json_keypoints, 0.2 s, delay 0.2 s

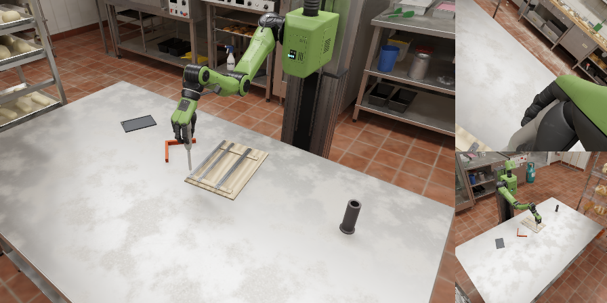R 729 -74 187, 3 -2 -100, 97 23 2, 22, tips 15 20 124, 24 57 125, 6 57 125, -10 43 56. Base. Camera 1400 640 845, -63 -50 -59, -62 78 0
{"arm": {"points": [725.3, -71.3, 306.5, 708.4, -78.2, 186.1, 748.9, -68.9, 187.1], "thumb": [15.1, 20.4, 124.2], "index": [23.6, 56.5, 124.6], "middle": [5.9, 57.4, 124.7], "ring": [-10.4, 42.9, 56.0]}, "base": [0.0, 0.0, 0.000]}

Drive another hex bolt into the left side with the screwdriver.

{"arm": {"points": [726.3, -70.7, 304.2, 716.7, -76.0, 184.0, 742.4, -70.1, 184.6], "thumb": [16.1, 40.4, 119.2], "index": [21.7, 47.6, 120.9], "middle": [5.9, 49.7, 121.1], "ring": [-9.9, 42.9, 55.8]}}
